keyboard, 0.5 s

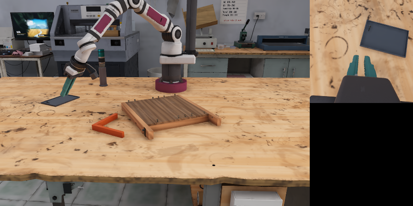R -387 316 1052, -51 84 18, 32 -1 95, 12. Camera 384, 0 33 94, 100 1 0

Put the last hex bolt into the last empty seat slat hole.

> a86 f17 w48 i1 e7 j1
